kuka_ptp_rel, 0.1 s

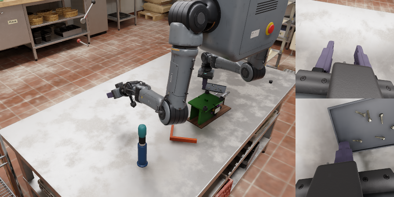R joints -6 0 15 90 -5 -84 52, 379 -342 775, 0 -1 -100, -88 -47 1, 0. L joints -10 12 -14 94 13 -27 13, 537 258 867, 85 7 -53, 8 -100 0, 46. Torso joints 548. Base. Camera -548 886 1616, 66 -53 -53, -62 -78 1

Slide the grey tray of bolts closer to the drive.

R: PTP_REL {A1 0.37, A2 0.18, A3 -2.13, A4 -0.38, A5 0.97, A6 -0.01, A7 1.17}
R: GRIP(0.1)
